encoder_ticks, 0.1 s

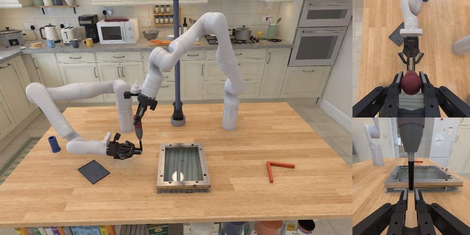R joints -60 81 -37 114 -33 51 156, 378 -219 78, 3 99 -12, 100 -3 0, 13. L joints 54 30 6 79 -25 55 -126, 378 -197 269, -1 -43 -90, -100 3 0, 34. Camera 1246 -21 798, -86 1 -52, 2 100 -2
1361,2969,1626,3351,1672,2629,3828,13,2665,2392,2118,2943,1766,2669,612,34

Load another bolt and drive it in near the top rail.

1361,2970,1627,3350,1672,2629,3828,14,2666,2389,2119,2941,1767,2671,611,0
